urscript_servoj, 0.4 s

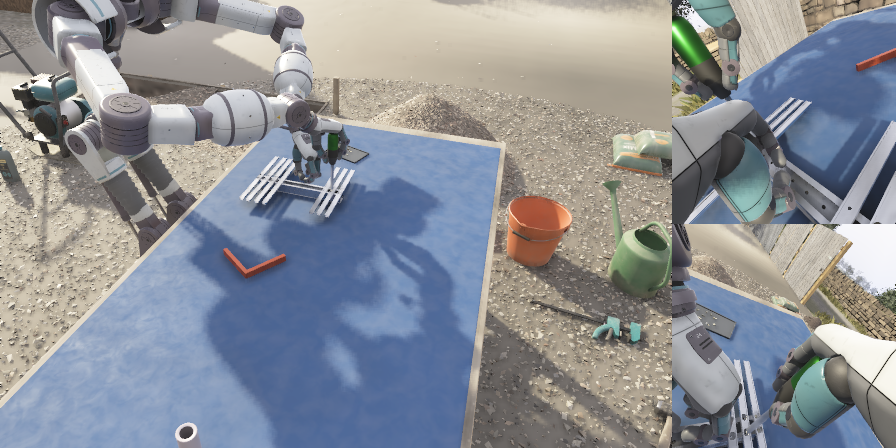R joints 93 42 -86 95 75 -37 -2, 782 -46 171, 13 11 -99, 57 81 17, 17, tips 24 40 153, 34 75 154, 9 80 154. L joints 93 37 -104 103 33 -35 68, 684 -26 45, 0 -21 -98, -86 49 -11, 0, tips 24 -45 133, 27 -72 136, 9 -54 93. Torso joints 495. Base. Camera 1220 -1434 968, -23 77 -59, 95 30 2
servoj([1.6317, 0.7369, -1.5034, 1.6589, 1.3150, -0.6406, -0.0285]) # right
rq_move(219) # right
set_thumb([0.024, 0.040, 0.153]) # right
set_index([0.034, 0.075, 0.154]) # right
set_middle([0.009, 0.080, 0.154]) # right
servoj([1.6183, 0.6527, -1.8092, 1.8033, 0.5714, -0.6182, 1.1911]) # left
rq_move(255) # left
set_thumb([0.024, -0.045, 0.133]) # left
set_index([0.027, -0.072, 0.136]) # left
set_middle([0.009, -0.054, 0.093]) # left
set_torso([0.495])
set_base([0.000, 0.000, 0.0000])

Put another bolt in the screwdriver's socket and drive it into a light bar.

servoj([1.6247, 0.7352, -1.5038, 1.6554, 1.3095, -0.6349, -0.0297]) # right
rq_move(251) # right
set_thumb([0.022, 0.067, 0.143]) # right
set_index([0.032, 0.069, 0.152]) # right
set_middle([0.008, 0.060, 0.146]) # right
set_thumb([0.024, -0.044, 0.133]) # left
set_index([0.027, -0.072, 0.135]) # left
set_middle([0.009, -0.054, 0.092]) # left
set_base([0.000, 0.000, 0.0002])
